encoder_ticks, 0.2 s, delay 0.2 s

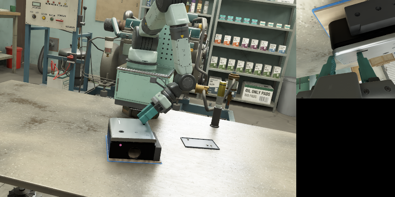R joints -24 53 18 122 -79 59 3, 362 76 101, 30 -62 -73, 93 35 9, 50. Camera 1536 284 501, -95 -16 -26, -20 97 14
1778,2652,2258,3440,1147,2718,2087,50

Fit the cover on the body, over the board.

1774,2660,2256,3434,1149,2724,2085,40
